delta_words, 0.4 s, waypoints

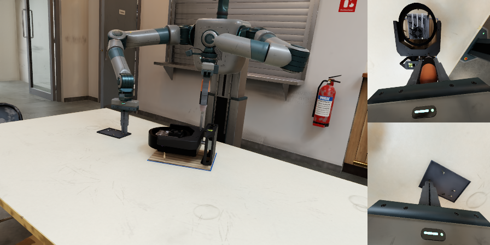R -267 460 1451, 0 100 0, -99 0 16, 2. L 105 232 1244, -1 100 0, 7 0 100, 35. Base. Camera 475, 2 26 97, 100 -8 0

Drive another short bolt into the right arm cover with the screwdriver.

R right 0 tipaway 0 close 1 L down 5 tipaway 0 close 10 B500500500
